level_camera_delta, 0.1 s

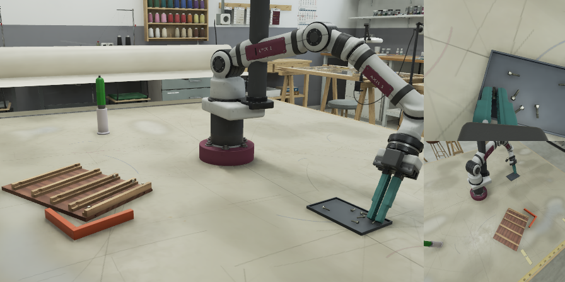R 338 361 757, -42 83 -37, -65 0 76, 7. Camera 379, 0 26 97, 100 0 0

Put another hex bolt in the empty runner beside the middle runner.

R500500500500500500494
